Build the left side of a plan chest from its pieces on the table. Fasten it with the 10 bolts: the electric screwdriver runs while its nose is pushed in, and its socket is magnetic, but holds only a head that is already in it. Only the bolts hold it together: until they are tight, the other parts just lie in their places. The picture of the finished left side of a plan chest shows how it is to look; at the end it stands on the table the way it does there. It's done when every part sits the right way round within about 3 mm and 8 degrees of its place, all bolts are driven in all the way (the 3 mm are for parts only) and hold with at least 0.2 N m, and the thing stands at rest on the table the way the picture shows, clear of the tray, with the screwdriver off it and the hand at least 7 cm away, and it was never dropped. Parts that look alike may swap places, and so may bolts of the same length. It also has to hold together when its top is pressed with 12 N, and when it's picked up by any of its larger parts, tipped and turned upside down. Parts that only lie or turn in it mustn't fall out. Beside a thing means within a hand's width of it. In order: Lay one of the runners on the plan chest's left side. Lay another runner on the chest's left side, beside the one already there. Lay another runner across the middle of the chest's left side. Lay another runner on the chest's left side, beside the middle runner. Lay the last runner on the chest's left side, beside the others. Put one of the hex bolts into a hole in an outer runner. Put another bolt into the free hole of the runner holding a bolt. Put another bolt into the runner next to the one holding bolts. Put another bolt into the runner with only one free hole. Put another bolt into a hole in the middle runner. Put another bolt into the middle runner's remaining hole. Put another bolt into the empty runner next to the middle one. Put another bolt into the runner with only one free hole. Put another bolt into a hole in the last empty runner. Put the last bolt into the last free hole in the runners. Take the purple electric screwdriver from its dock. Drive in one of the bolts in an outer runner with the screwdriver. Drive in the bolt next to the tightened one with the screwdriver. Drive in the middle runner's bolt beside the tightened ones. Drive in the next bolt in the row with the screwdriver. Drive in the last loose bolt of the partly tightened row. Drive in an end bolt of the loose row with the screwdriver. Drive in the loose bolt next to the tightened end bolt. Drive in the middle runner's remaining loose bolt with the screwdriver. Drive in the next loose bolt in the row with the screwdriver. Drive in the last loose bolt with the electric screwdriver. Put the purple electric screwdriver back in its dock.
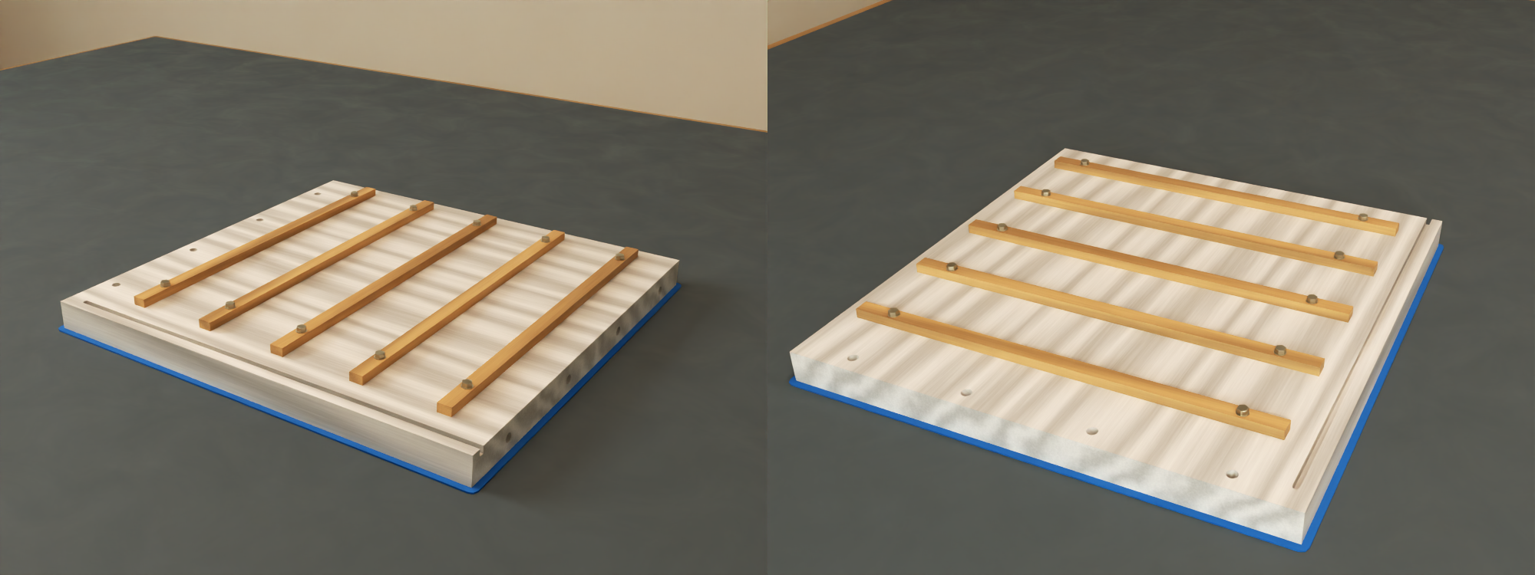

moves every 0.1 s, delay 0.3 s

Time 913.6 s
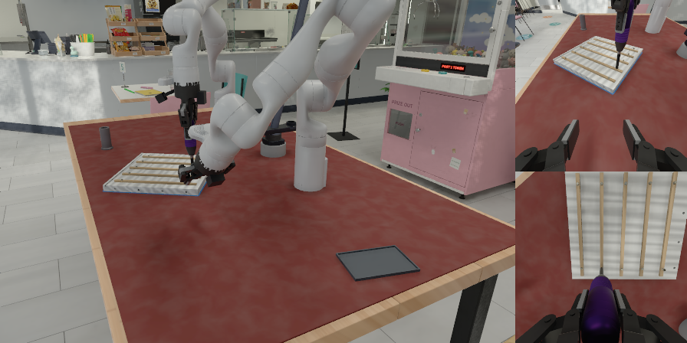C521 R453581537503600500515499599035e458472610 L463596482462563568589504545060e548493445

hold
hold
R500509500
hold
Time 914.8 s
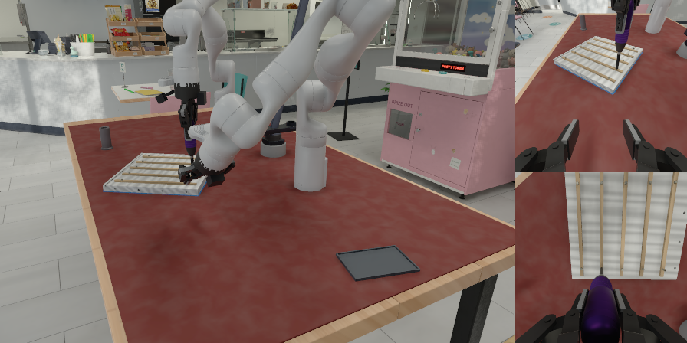C521 R453581537503600500515499599035e458472610 L463596482462563568589504545060e548493445

hold
hold
R500508500
hold
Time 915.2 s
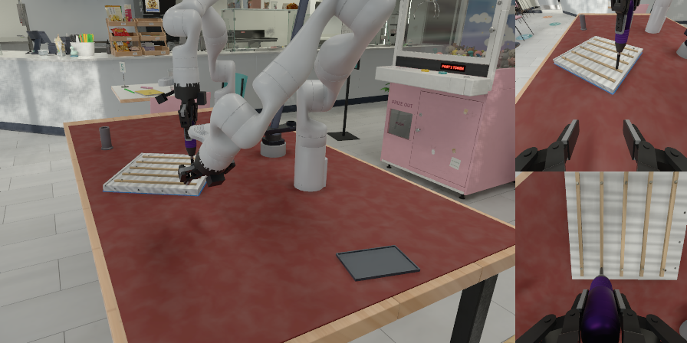C521 R453582537503600500515499599035e458472610 L463596482462563568589504545060e548493445

hold
hold
R499509501
hold
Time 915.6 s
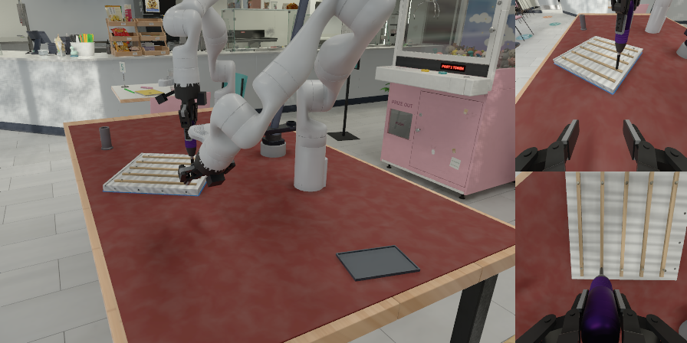C521 R453582537503600500515499599035e458472609 L463596482462563568589504545060e548493445

hold
R500509500
hold
hold
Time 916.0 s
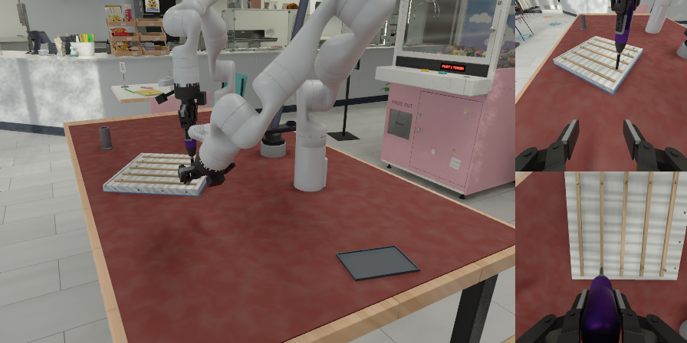C521 R453582537503600500515499599035e458472610 L463596482462563568589504545060e548493445

hold
hold
hold
hold
